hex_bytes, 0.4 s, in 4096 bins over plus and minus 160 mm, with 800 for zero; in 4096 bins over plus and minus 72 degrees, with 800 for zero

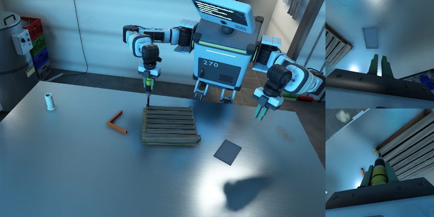R -23 750 1127, 0 100 0, 93 0 -36, 32. L 477 669 814, -11 99 -9, 63 0 -78, 11. Base. Camera 937, 5 63 78, 100 -7 0

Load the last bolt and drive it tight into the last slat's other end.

7CD816801800800800DDF800800800800800800E5D800800800
